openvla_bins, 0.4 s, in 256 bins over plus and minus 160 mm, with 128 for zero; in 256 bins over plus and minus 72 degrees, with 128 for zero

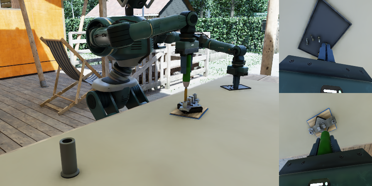R 198 -96 1075, 1 97 26, -67 20 -71, 32. L 567 -37 1497, 1 96 26, 57 21 -79, 3. Base. Camera 379, -1 -96 -26

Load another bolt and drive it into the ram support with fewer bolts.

128 128 128 128 128 128 0 128 128 128 128 128 128 0 128 128 128
